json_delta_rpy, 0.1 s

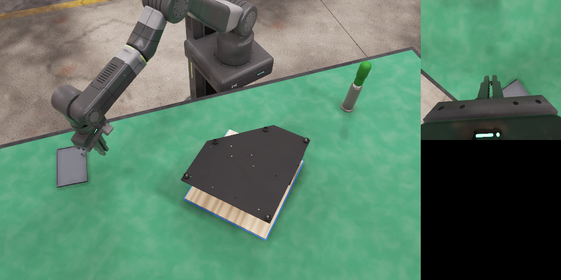R 266 -633 90, 9 12 -99, 59 -81 -5, 6. Camera 996 -699 1057, -49 31 -81, 53 85 0

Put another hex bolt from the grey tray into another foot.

{"arm": {"position": {"x": 11.3, "y": 19.3, "z": 6.8}, "rotation": {"roll": 2.1, "pitch": -2.3, "yaw": 0.9}, "grip": 0.05}}
